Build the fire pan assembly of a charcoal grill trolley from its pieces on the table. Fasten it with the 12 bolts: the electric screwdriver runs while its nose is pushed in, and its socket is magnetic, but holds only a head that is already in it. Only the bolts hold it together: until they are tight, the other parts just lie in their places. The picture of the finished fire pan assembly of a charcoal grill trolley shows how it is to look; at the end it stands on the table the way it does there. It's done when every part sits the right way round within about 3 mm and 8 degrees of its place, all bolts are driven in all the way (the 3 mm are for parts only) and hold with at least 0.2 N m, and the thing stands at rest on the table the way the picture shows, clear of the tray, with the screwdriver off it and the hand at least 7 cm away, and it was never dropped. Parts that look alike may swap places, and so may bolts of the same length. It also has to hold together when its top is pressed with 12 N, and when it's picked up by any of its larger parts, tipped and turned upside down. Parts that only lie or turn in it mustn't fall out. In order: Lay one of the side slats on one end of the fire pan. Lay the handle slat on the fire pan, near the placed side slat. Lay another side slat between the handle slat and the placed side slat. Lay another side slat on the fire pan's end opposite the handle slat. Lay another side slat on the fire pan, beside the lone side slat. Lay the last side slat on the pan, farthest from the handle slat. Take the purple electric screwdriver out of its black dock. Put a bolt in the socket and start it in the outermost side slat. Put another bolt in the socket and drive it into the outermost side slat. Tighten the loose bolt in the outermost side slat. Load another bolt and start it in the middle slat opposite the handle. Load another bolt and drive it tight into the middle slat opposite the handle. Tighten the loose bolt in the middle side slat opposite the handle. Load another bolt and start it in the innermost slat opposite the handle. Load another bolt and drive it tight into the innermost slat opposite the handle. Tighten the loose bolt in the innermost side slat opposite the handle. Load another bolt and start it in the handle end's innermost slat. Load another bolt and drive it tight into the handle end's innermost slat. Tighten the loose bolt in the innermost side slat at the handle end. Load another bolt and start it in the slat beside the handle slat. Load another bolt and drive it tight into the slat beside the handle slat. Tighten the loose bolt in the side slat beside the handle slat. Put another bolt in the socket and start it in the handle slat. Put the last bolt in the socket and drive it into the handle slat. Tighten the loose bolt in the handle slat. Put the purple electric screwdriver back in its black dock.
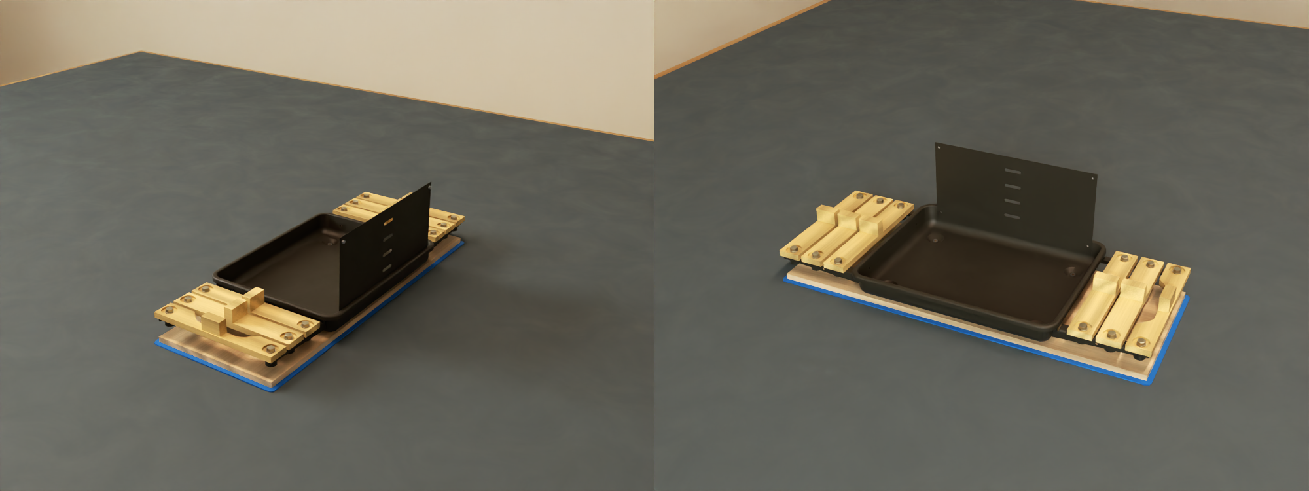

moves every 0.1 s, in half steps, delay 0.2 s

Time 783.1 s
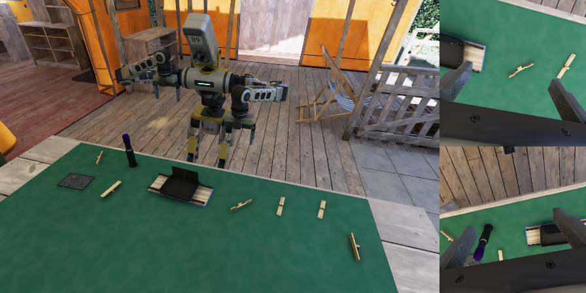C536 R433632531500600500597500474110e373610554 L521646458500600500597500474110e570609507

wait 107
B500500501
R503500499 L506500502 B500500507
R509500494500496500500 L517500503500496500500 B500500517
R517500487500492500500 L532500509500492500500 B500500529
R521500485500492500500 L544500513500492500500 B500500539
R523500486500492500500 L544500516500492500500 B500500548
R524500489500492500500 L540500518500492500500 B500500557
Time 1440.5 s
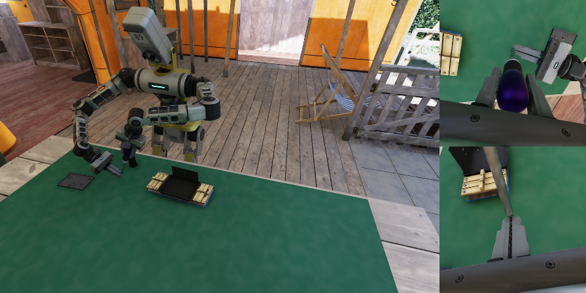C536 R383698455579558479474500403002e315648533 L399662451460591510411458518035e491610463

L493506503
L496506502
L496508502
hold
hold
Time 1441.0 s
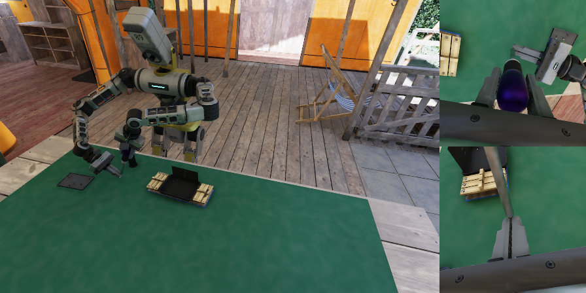C536 R382699455579558479474500404002e315648533 L398663451460591511411459518035e490610462

L500500500
L502498501
L502500501
hold
hold
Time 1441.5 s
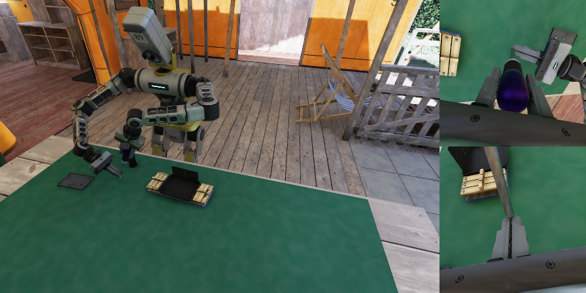C536 R383699455579558479474500403002e315648533 L398662451460591511411458518035e490610463

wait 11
L500502500
L503498499
L506496499
L507494500
L506492499
L503490499
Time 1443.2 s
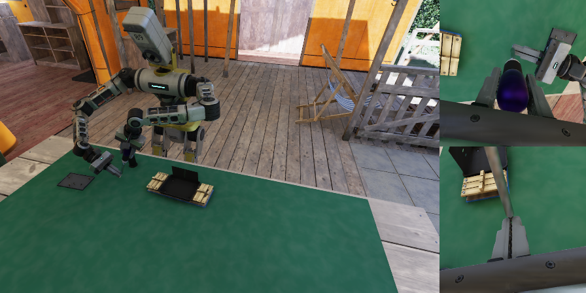C536 R383698455579557479474500403002e315648532 L399662450459591511411458518035e491610463

R499504502 L501490498
hold
L500496500
hold
hold
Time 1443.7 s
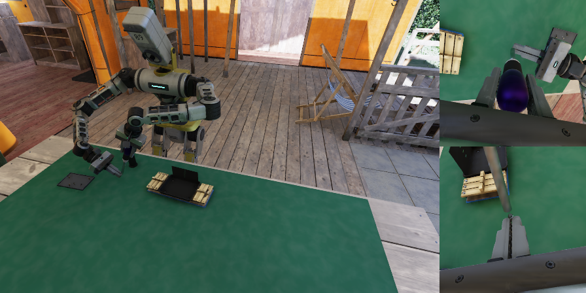C536 R383698455579557478474500403002e315648533 L400660450460591511411459518035e491610463

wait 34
L492498505498500496500
L480498509495498490500
L481500507495498490500
L491502504498500496500
R500498500 L500504500
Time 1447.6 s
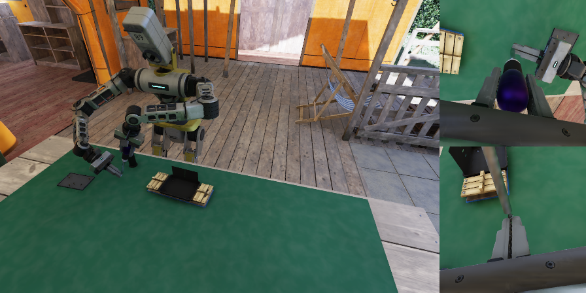C536 R383698455579557478474500403002e315648533 L398660451463593509409462518035e488608462

L500504500
hold
L499502502
hold
hold
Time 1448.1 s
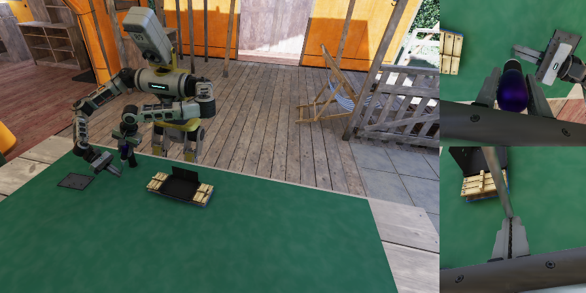C536 R383698455579557478474500403002e315648533 L396661452465593508409464519035e486608462

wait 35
L500504500
L502506501
L503506499
L503506499
L497506501
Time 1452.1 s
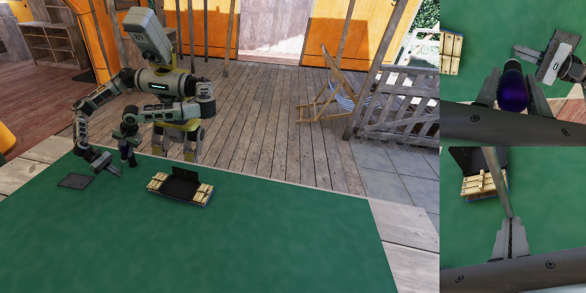C536 R383698455579558479474500403002e315648533 L397661452464593508409463519035e487608462

L492508502
L489510502
L491510504
L494510501
L496508502
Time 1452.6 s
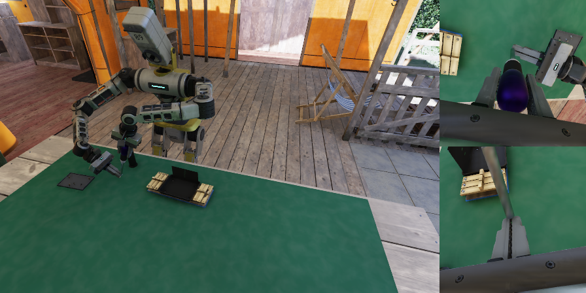C536 R382699455579558478474500404002e315648533 L396662452466594508408465519035e485608462

hold
hold
L499500502
L500494500
L500494500
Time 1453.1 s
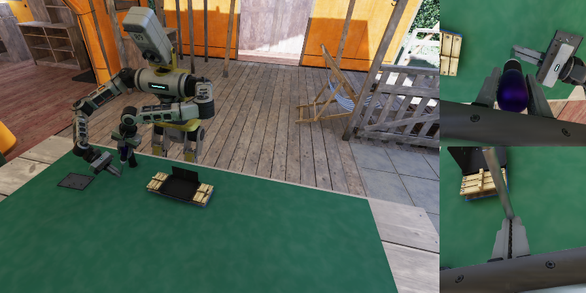C536 R382699455579558478474500404002e315648533 L396663452466594508408465519035e485608462

hold
hold
hold
hold
hold
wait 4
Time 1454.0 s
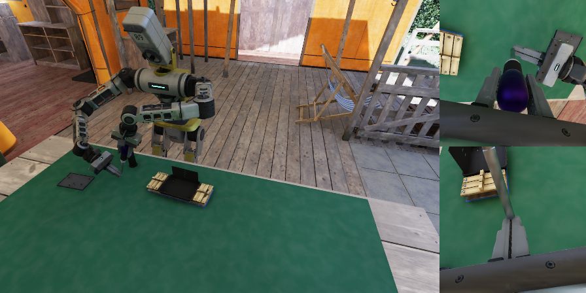C536 R382698455579557478474500403001e315648533 L396662452466594508408465519035e485608462

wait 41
R502500501500500500519
hold
hold
hold
R493498503 L504490498
R480488506 L509474496
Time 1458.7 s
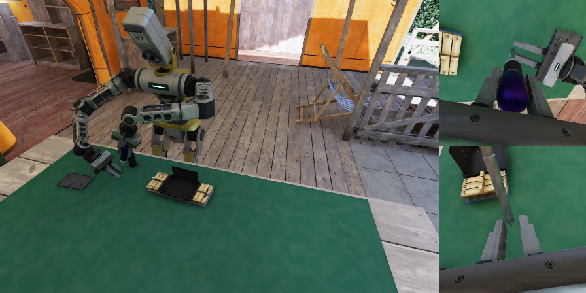C536 R383698455579557478474500404020e315648532 L396662452465593508409464519035e485608462

R467480507506504499500 L520460494498500499500
R461478509519512500500 L535454489499500494500
R461480509534524503500 L557458484499500490500
R461484506547534504500 L585468478497500486500
R460490503554542504488 L600480476495500485500
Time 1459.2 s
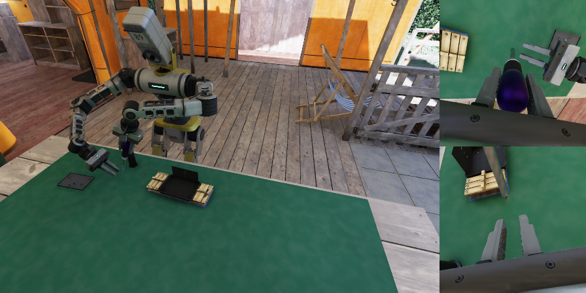C536 R378695456579558478471503404020e312645535 L399657451466594508408465519035e489605463

R461494501554546504500 L608490476497500486500e564488522
R461498501553548505500 L609500474498500485500
R464500501553550505500e493462493 L607506473498500485500
R464502501551552506500 L608512471497500486500
R464504501548554507500 L606516470495500485500
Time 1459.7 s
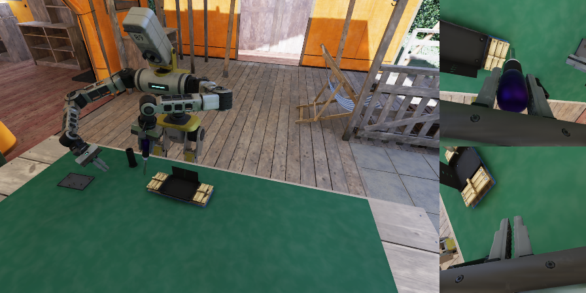C536 R366692458568571481437544436006e308636535 L427651444480598505404479520035e505602468

R464504501548556507500 L604518471495500485500
R462504500545558507500 L601522471497500486500
R464504501544558509500 L600530473499500487500e541508526
R465506499542558508500 L596538476499500487500
R463506498540560508500 L580544478496498491500
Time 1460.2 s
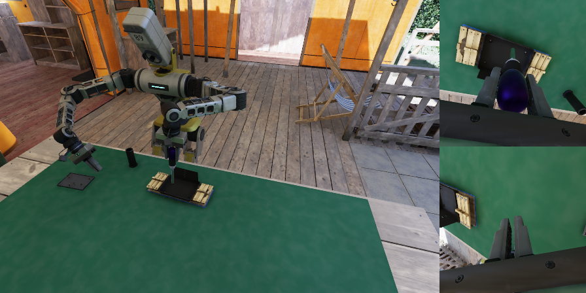C536 R357693458557581484418557493006e307628534 L453655436491600501402491520035e519605475

R462508500537562509500 L556550486
R465506499534564510500 L530544493499500497500
R466508497533564511500 L511534498
R464508496531564510500 L502522501
R466508497529566511500 L500510500
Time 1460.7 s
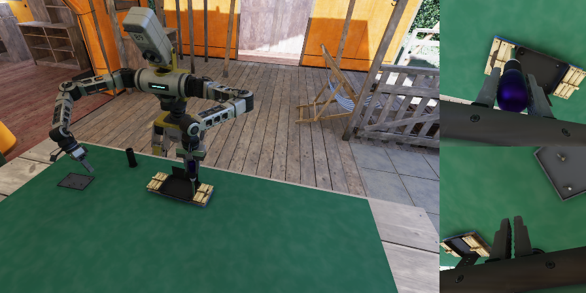C536 R346694458541590489433538564006e308622531 L474668430500600500402500520035e527609480

R465510499526568512500
R464512496525568513500
R463512498522568514500
R463514498519568515500e511484483
R463518498516570515500
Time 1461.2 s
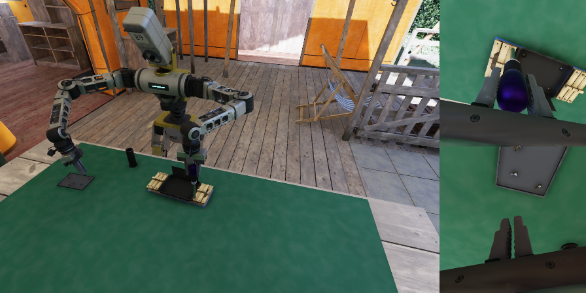C536 R336697457525597493484511598006e310619528 L474671430500600500402500520035e527610480

R464518496514570516500
R464522496512570515500
R464526496509570515500
R466534497508560514500
R471544498505538510500
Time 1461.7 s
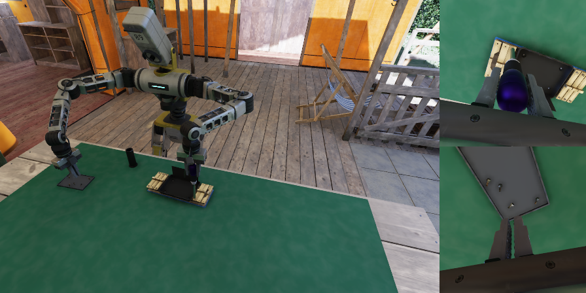C536 R327702457510599497541499591006e313617523 L474671430500600500402500520035e527610480

R477546499501520506500
R488540500
R496526500
R501512498
hold
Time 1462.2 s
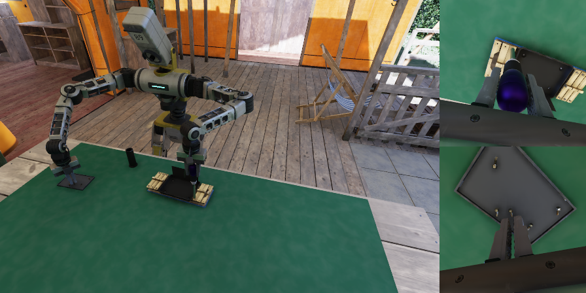C536 R320713456500600500573500568006e317622519 L474671430500600500402500520035e527610480

hold
hold
hold
hold
hold
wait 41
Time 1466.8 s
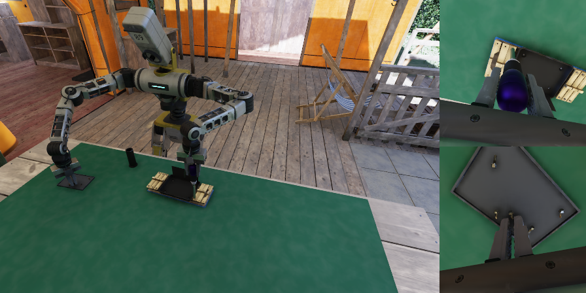C536 R320715456500600500573500568006e317623519 L474671430500600500402500520035e527610480

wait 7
R500504500 L500500500
R502510501 L502502501
R502512501 L502502501
R500510500
L499502502
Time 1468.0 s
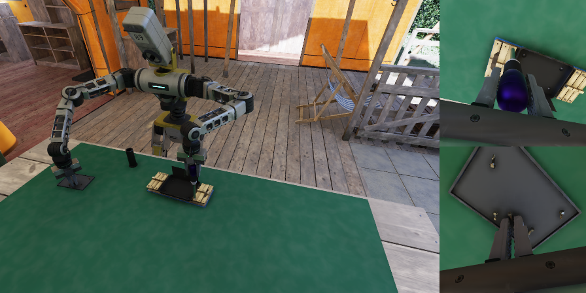C536 R320716456500600500573500568006e318624519 L474672430500600500402500520035e527610480

R499502502500500500503 L499504502
R499502502500500500503 L499504502
L499502502
hold
hold
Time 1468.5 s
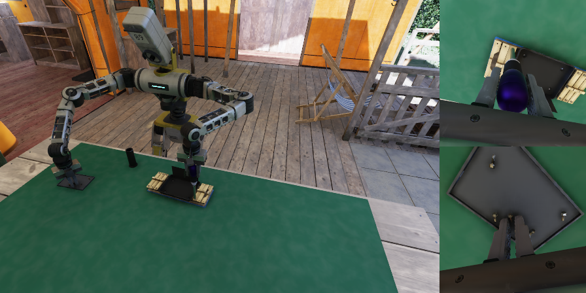C536 R320717456500600500573500568009e318625518 L474673431500600500402500520035e527611480

R500502500502500501492 L500498500
hold
R500502500500500500500 L498500499
hold
hold
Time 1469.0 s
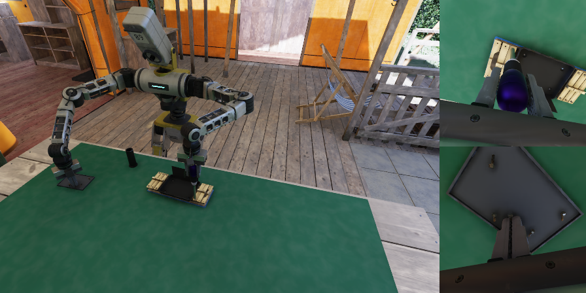C536 R320717456500600500573500568002e318625518 L475673431500600500402500520035e527611480

hold
L500498500
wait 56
L499502502
L499504502
L499502497
hold
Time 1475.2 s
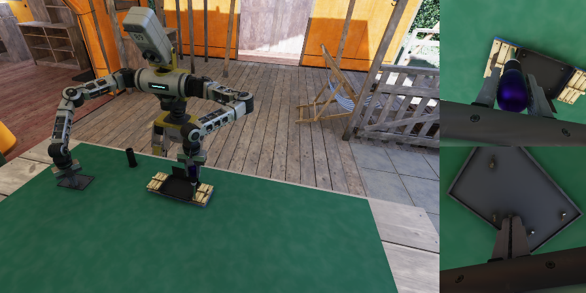C536 R320717456500600500573500568002e318625518 L474673431500600500402500520035e527611480

L499500497
hold
L500500500
L499498502
hold
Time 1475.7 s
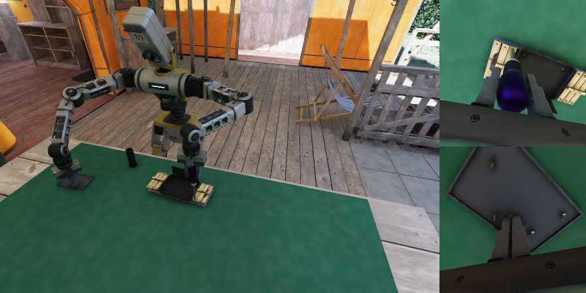C536 R320717456500600500573500568002e318625518 L474674430500600500402500520035e527611479

hold
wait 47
R500492500500498500500 L501500503
R500476500499496497500 L501504503
R503464499497480493500 L501508503
R510462499495454490500 L501514503502500501500
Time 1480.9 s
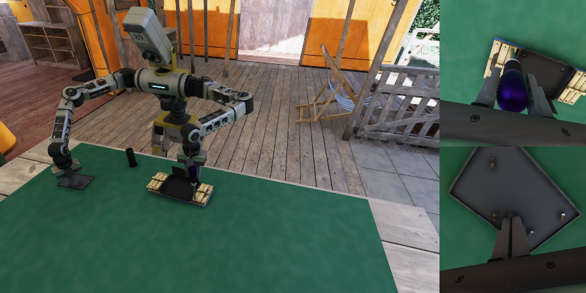C536 R320716456500600500572500569002e318624518 L474674431500600499402500520035e527611480

R517470499494438487500 L502514501
R523478498491432485500
R525484497489430484500 L500510500
R527486498486430484500
R527488498482430487500
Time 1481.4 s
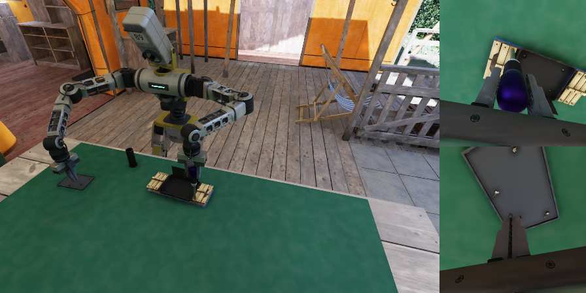C536 R324707456512599496531500595002e314622523 L474675431500600499402500520035e527611480

R529490499480430487500 L501512503
R530492498478432486500
R532494499475432487500e494508510
R532492499474432488500
R530492498471434489500
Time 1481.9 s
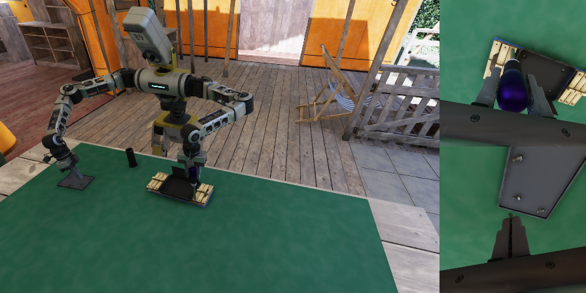C536 R332704456529595492467518593002e311625527 L474675431500600499402500520035e527611480

R533496497470434488500 L499508502
R534496498467436489500 L499504502
R536496499465436492500 L500500500
R536496499462438493500 L499500502
R536498499460440492500 L499502502
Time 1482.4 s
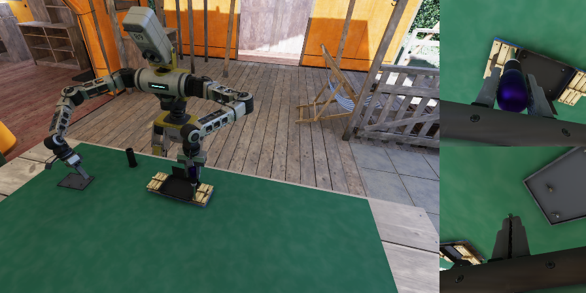C536 R341703455544589488424544548002e310628529 L474674431500600499402500520035e527611479

R535498501459440490500 L499502502
R536498499458440492500
R538498500455442493500
R539498501452444493500
R539498501451446495500
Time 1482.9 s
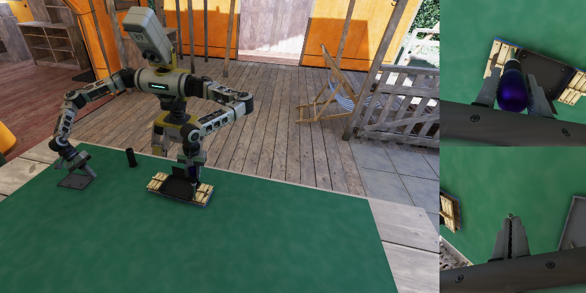C536 R351702455558580484419555481002e310634532 L474674431500600499402500520035e527611479

R543498499449448494500
R548498499447450495500
R549496500446452496500
R552494500446452496500
R562494499448458496500
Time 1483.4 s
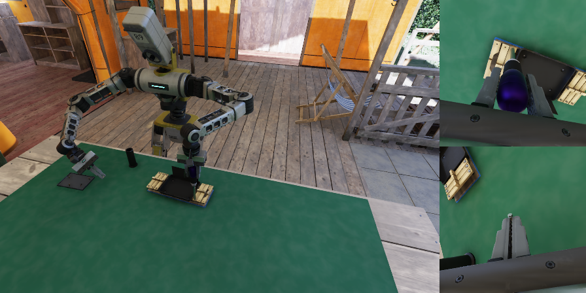C536 R363701455570568480446534423002e312642534 L474674431500600499402500520035e527611479

R572494498456466496500e511520493
R567494500471478498500
R554494501487490501500
R533494500497498501500
hold
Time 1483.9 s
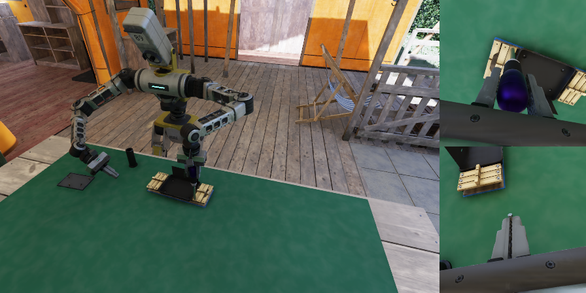C536 R378700455578559479473502404002e315648533 L474674431500600499402500520035e527612480

R503500499
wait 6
L500500500
L499496502
L499494502
L499492502
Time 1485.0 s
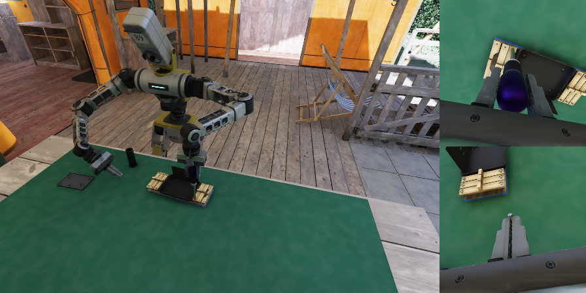C536 R383699455578559479474500404002e315648532 L474674431500600499402500520035e527612480

L499490502
L499488502
L500492500
hold
hold
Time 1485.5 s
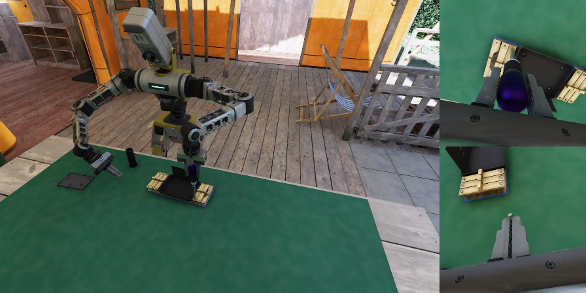C536 R383699455578559479474500404002e315648532 L474673431500600500402500520035e527611480

hold
hold
hold
hold
hold
hold
L500498500
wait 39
L500496500
L498484499
L494470501501500503500e499484502
L475456506502500508500
L452448512504500512500
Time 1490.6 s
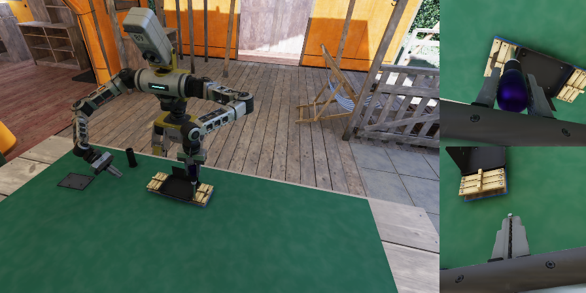C536 R383699454578559479474500404002e315648532 L474672431500600500402500520035e527611480

L430448517504500517500
L416454520505500518500
L409462520505500518500
L406470521504500519500
L405478523504500519500
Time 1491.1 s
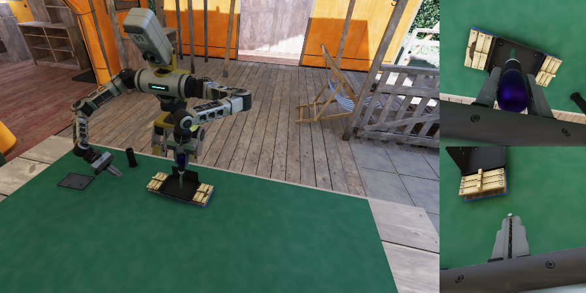C536 R383699455578559479474500404002e315648532 L460659435488599504403487520035e523607477

L405480523504500517500e461490475
L402482523504500517500
L401486525504500517500
L403494526504500517500
L402498523504500517500
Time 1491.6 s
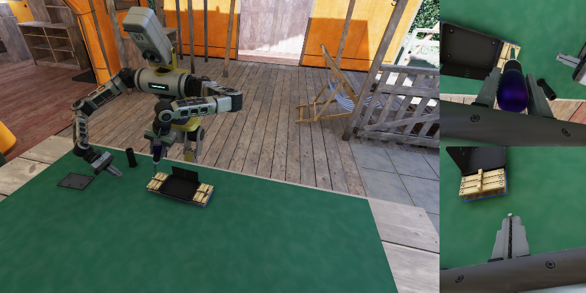C536 R383699454578559479474500404002e316647531 L434653441472596508406471519035e513605471

L406506521503500514500e446504480
L411518522502500511500
L431526516502500508500
L455530512
R500500500 L477530507
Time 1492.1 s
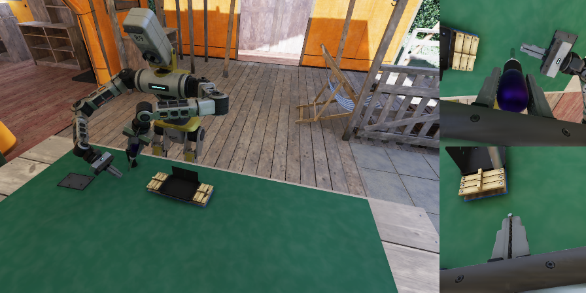C536 R383699455578559479474500404002e315648532 L407654448460591511411458518035e498606465

L486526503
L492516502
L497508501
L497504501
L497504501
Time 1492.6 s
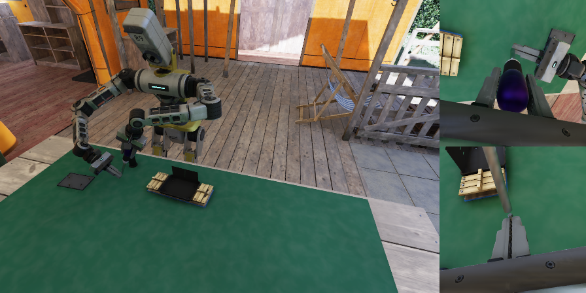C536 R383699454578559479474500404002e315648532 L400662450458590511412457517035e492610463

L497504501
hold
R500498500 L500502500
hold
hold
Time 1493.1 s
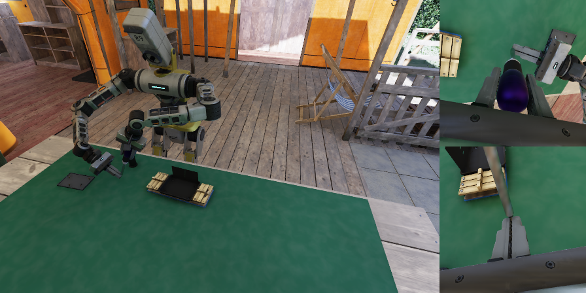C536 R383699455578559479474500404002e315648532 L399663450458590511412457517035e492610463

hold
R500496500498500499500
hold
hold
hold
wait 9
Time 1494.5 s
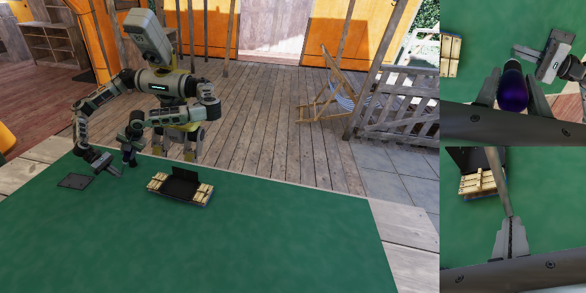C536 R383699455578559479474500404002e315648532 L399663450458590511412456517035e492610463

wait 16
L497500501
L493500503
L491500504
L491500504
R503498499 L493502503
L498506503
L498508503
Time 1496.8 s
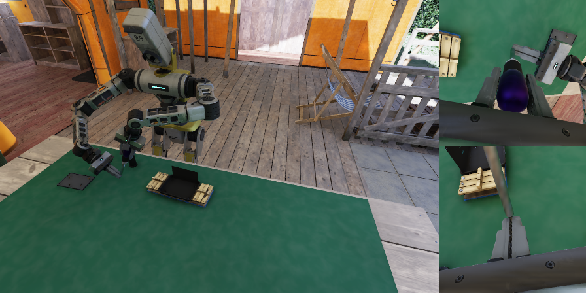C536 R382699455578559479473500404002e315648532 L398663450459591511411458518035e490610463

L496508502
L493508503
hold
L494504501
L496504502
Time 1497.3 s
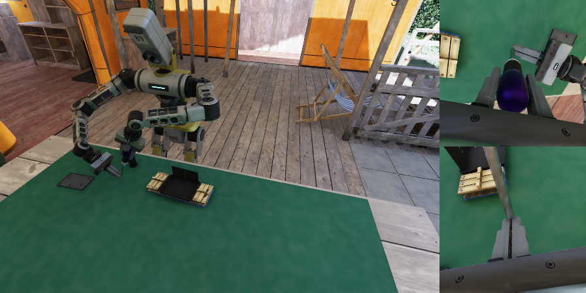C536 R382699455578559479473500404002e315648532 L398664450459590511411457517035e490610463

hold
L499498502
L500496500
L499498502
hold
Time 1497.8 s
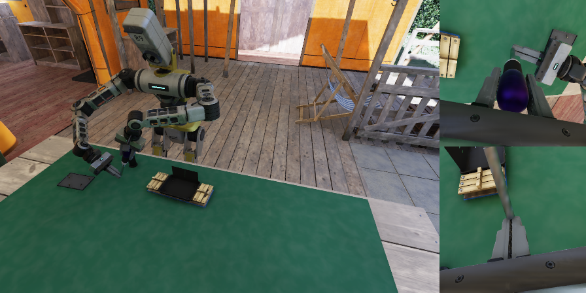C536 R382699455578559479473500404002e315648532 L398664450459590511411457517035e490610463

hold
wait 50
R503498499500500500518
hold
hold
hold
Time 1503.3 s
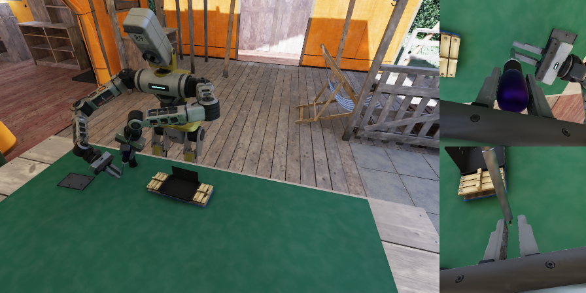C536 R383699454578559478473500404016e315648532 L398664450459590511411457518035e490610463

R495500504 L504490498
R482490505 L509478496
R471480508502500501500 L519462496498500499500
R460474510507504504500 L534446495499500494500
R447476513515510510491 L552438497499500490500
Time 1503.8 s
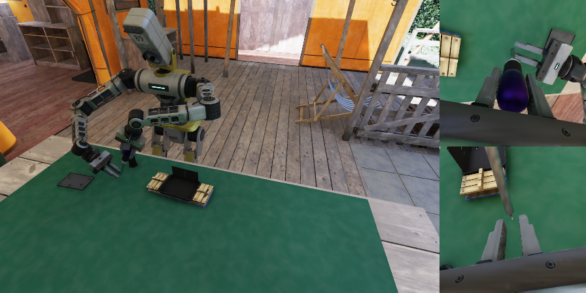C536 R380697455578559479474500404020e314647532 L399661450458590511411457517035e491610463

R425484514526518519500 L572442498497500486500e541458517
R410492514535526527500 L591454503495500482500
R400498515537530531500 L603470506496500481500
R397506517538534533500 L608482509496500481500
R396510515535538534500 L606490508496500481500
